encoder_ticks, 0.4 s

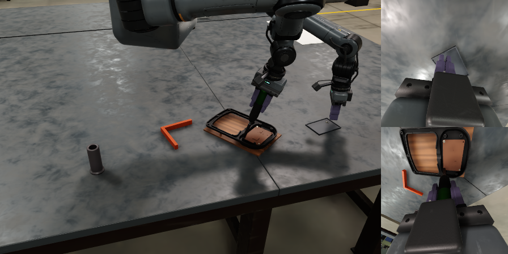R joints 100 2 -121 104 -51 16 117, 325 35 170, -24 7 -97, 93 -27 -25, 31. L joints 69 19 -95 39 -65 -4 110, 618 256 39, 6 1 -100, 0 -100 -1, 5. Torso joints 471. Base. Camera 343 -992 758, -20 80 -56, 97 24 0
3188,2070,673,3233,1464,2230,3383,31,2839,2263,966,2489,1311,1998,3298,5,471,0,0,2048

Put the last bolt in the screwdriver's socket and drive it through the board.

3146,2094,647,3097,1479,2397,3255,0,2838,2263,966,2490,1311,1998,3299,8,470,0,0,2048
